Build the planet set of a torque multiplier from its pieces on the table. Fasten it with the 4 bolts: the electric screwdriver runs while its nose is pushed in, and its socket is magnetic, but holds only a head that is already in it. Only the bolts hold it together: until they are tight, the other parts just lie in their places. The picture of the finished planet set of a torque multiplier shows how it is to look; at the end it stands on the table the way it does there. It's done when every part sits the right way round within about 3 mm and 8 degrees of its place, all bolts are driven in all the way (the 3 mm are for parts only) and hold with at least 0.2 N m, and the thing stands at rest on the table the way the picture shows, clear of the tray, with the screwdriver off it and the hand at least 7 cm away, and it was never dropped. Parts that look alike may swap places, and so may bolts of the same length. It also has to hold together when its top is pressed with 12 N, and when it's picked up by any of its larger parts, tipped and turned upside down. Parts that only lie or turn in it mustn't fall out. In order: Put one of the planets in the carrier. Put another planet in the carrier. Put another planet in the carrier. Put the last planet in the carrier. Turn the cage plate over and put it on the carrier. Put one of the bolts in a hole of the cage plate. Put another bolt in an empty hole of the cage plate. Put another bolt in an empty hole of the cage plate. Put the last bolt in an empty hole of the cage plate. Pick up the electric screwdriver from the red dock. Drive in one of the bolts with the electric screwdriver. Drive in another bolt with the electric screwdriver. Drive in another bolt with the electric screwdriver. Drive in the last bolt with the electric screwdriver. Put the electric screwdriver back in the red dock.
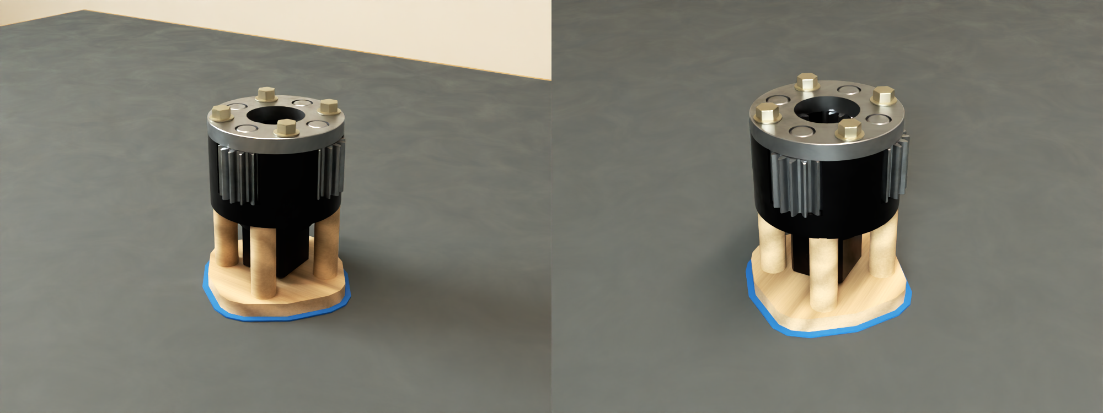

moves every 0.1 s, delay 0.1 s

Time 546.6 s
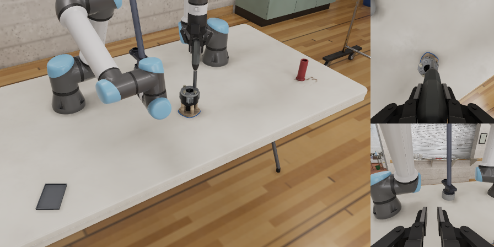C538 R455687560464517592593500536017 L512674596499600499598500482032

L500505500
hold
hold
L500505501
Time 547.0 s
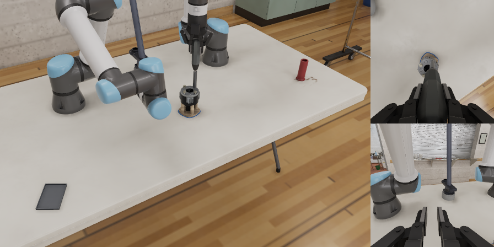C538 R455687560464517592593500536017 L512674595499600499598500482032

hold
hold
L500505500
hold
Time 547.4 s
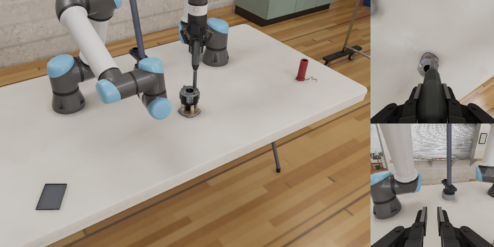C538 R455687560464517592593500536017 L512674595499600499598500482032

L500505501
hold
hold
hold
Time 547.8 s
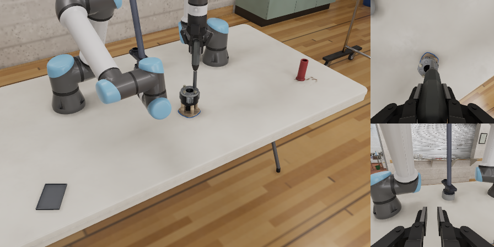C538 R455687560464517592593500536017 L512675596499600499598500482032

L500505500
hold
hold
L500505501500501500500
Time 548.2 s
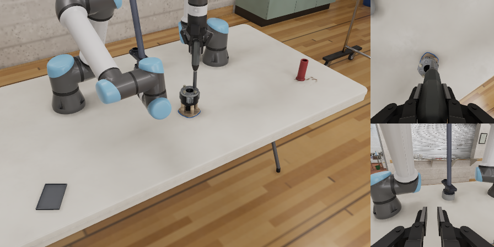C538 R455687560464517592593500536017 L512675595499600499598500482032

hold
hold
hold
hold
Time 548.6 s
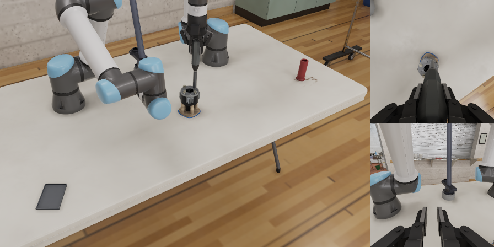C538 R455687560464517592593500536017 L512675596499600499598500481032

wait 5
L500503500
L500499501
L500494501
L500491501
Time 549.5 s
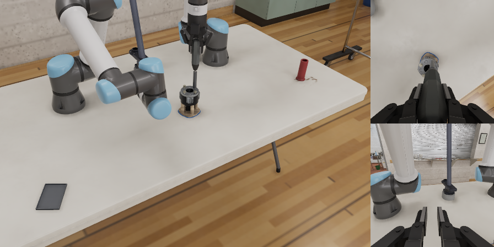C538 R455687560464517592593500536017 L512673596499600499598500481032

L499485500
L497480498
L490484490
L481492481
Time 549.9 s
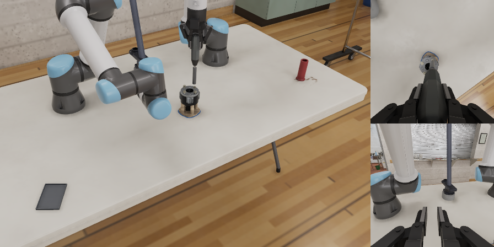C538 R455687560464517592593500536017 L510667594499600499598500481032

L478498477
L479500478
L485502484
L492505492
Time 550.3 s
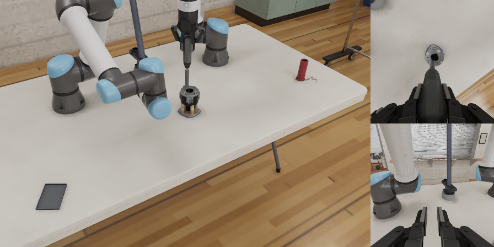C538 R455687560464517592593500537017 L502667586500600500598500481032

L497504497
hold
hold
hold
R500500500
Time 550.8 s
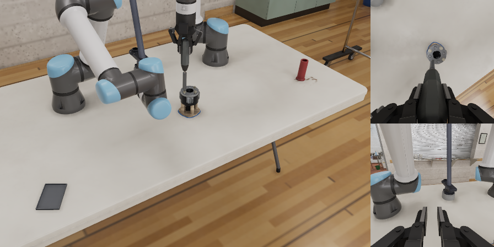C538 R455687560464517592593500536017 L501669584499600499598500481032

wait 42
L500500500
L500502500
L501503499
L501503499
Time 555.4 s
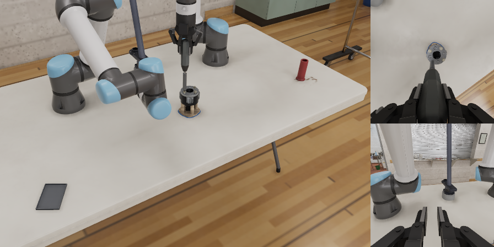C538 R455687560464517592593500536017 L501670584499600499598500481032

L500502499
L500502500
L500503500
L500503500
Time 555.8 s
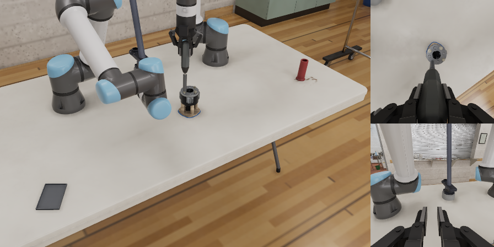C538 R455687560464517592593500536017 L501671584499600499598500481032

L500504500
L500504500
L500504500
L500505501
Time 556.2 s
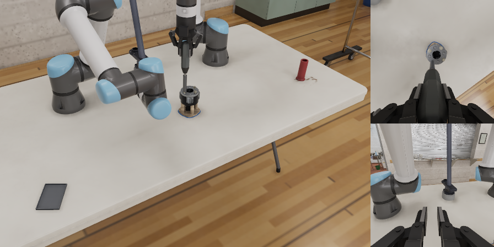C538 R455687560464517592593500536017 L501672584499600499598501481032

L500502501
L500504500
L500504500
L500504500
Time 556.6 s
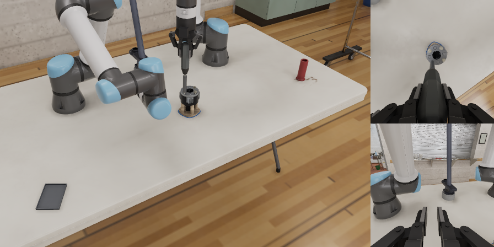C538 R455687560464517592593500536017 L501673584499600499598501481032

L500504500
L500505500
hold
hold
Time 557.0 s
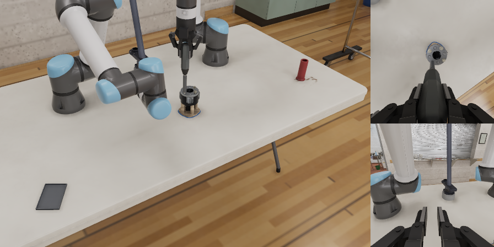C538 R455687560464517592593500536017 L501673584499600499598500481032

L500505500
hold
hold
L500505501
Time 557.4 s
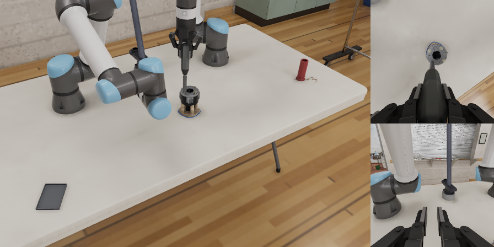C538 R455687560464517592593500536017 L501673584499600499598500481032

hold
L500505500
L500505500
hold
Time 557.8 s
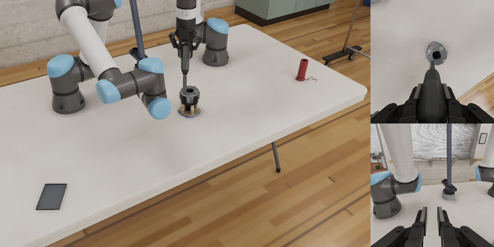C538 R455687560464517592593500536017 L501674584499600499598500481032

L500505501
hold
L500505500
L500505500
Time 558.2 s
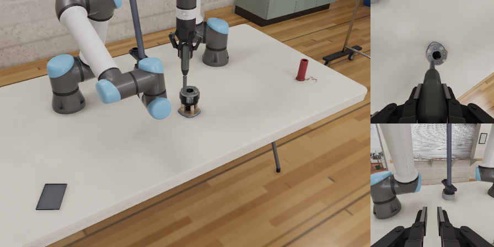C538 R455687560464517592593500536017 L501674584499600499598500481032

hold
L500505501
hold
L500505500
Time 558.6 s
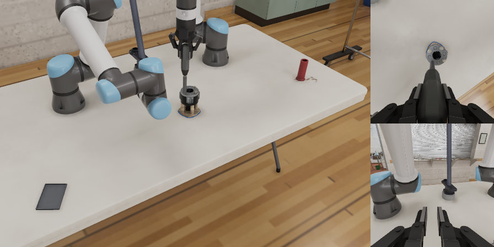C538 R455687560464517592593500536017 L501674584499600499598500481032

L500505500
hold
L500505501
hold
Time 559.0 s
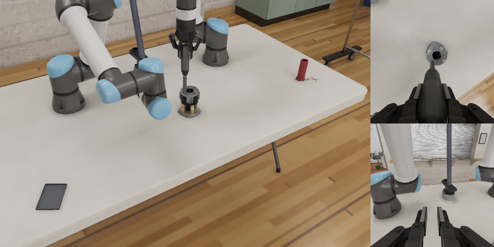C538 R455687560464517592593500536017 L501674584499600499598500481032

L500505500
L500505500
hold
L500505501
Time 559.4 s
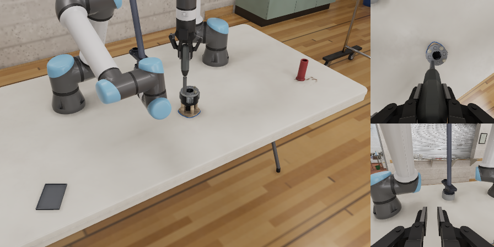C538 R455687560464517592593500536017 L501674584499600499598500481032

hold
L500505500
L500506500
hold
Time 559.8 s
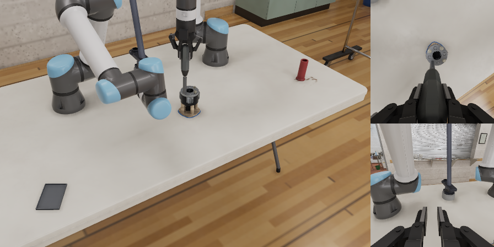C538 R455687560464517592593500536017 L501675584499600499598500481032

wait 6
L501505501
L500502501
L500497501
L500492501
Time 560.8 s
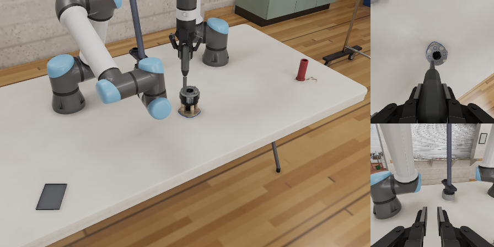C538 R455687560464517592593500536017 L501674584499600499598500481032

L501488501
L506481501
L513480500
L522488499
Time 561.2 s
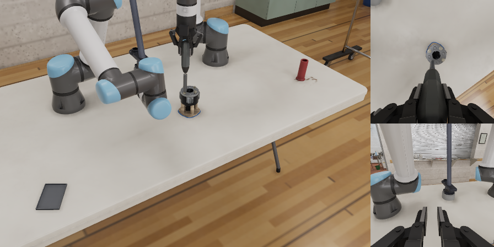C538 R455687560464517592593500536017 L503668584499600499598500481032

L527497499
L520504499
L510506500
L503504500
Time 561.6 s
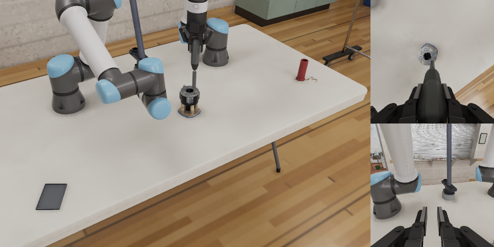C538 R455687560464517592593500536017 L512668584499600499598501481032

hold
hold
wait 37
L500500500
L500502500
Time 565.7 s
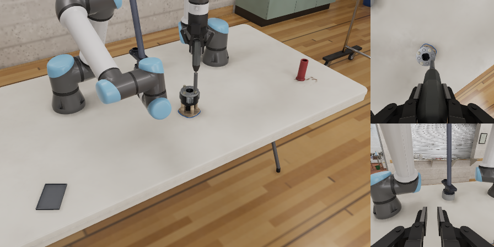C538 R455687560464517592593500536017 L512669584499600499598500481032

L500503500
L500503500
L500503500
L500503500
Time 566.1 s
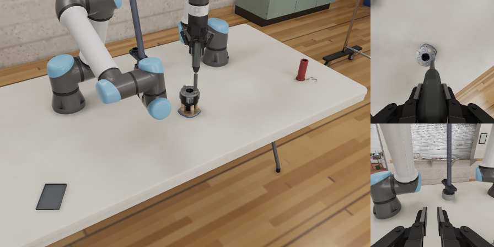C538 R455687560464517592593500536017 L512670584499600499598500481032

L500503500
L500503500
L500502500
L500503500
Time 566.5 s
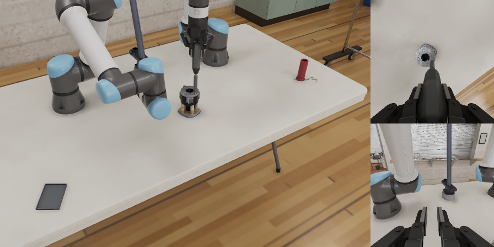C538 R455687560464517592593500536017 L512672584499600499598501481032

L500504500
L500504500
L500504500
hold
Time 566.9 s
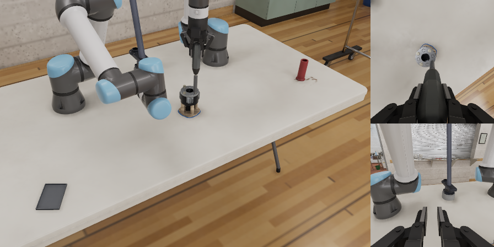C538 R455687560464517592593500536017 L512673584499600499598501481032

L500504500
L500505500
hold
hold
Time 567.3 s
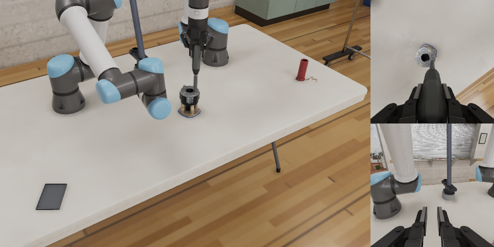C538 R455687560464517592593500536017 L512673584499600499598501481032

L500505500
hold
hold
hold
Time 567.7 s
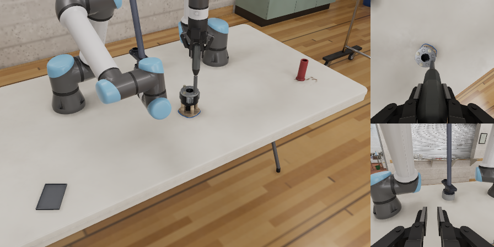C538 R455687560464517592593500536017 L512673584499600499598501481032

L501505500
hold
L500505500
hold
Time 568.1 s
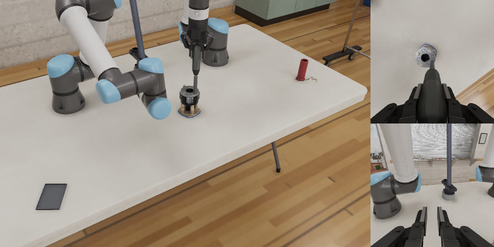C538 R455687560464517592593500536017 L512674584499600499598501481032

hold
L500505500
hold
L500505501
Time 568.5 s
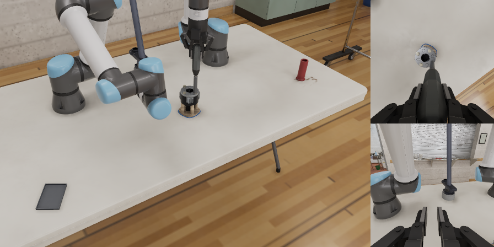C538 R455687560464517592593500536017 L512674584499600499598501481032

hold
L500505500
hold
L500505500
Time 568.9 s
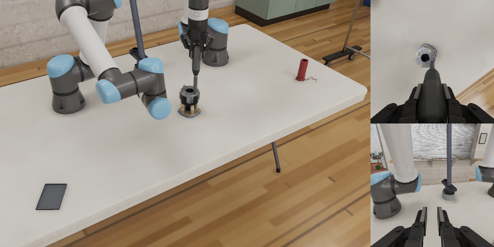C538 R455687560464517592593500536017 L512674584499600499598501481032

hold
L501505500
hold
L500505500
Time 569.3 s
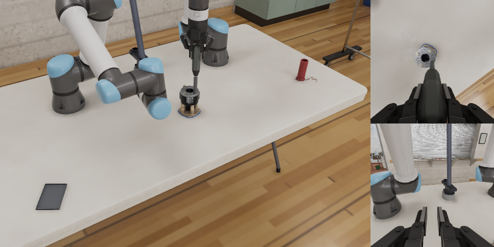C538 R455687560464517592593500536017 L512674584499600499598501481032

L500505501
L500506501
hold
hold
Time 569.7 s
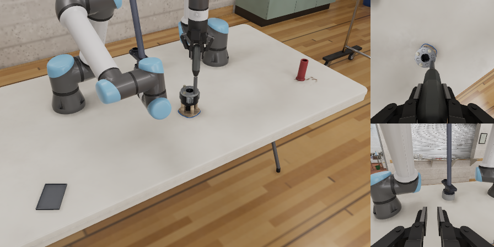C538 R455687560464517592593500536017 L512675584499600499598500482032

L500505500
hold
hold
L501506500
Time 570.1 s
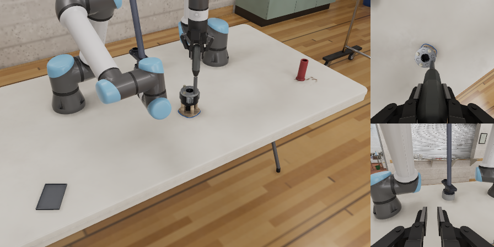C538 R455687560464517592593500536017 L512675584499600499598500481032

hold
hold
hold
hold
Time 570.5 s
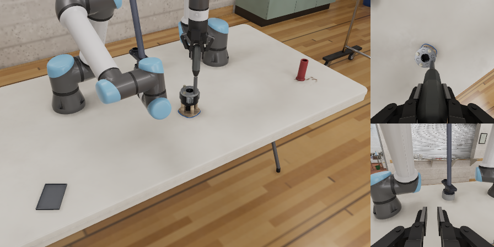C538 R455687560464517592593500536017 L512675584499600499598501481032

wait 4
L500505501
L500502501
L500498500
L500493500
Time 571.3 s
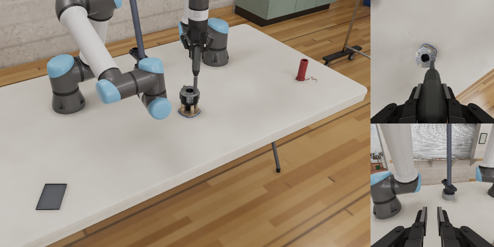C538 R455687560464517592593500536017 L512674584499600499598501481032

L500489501
L498482502
L495480505
L486487514
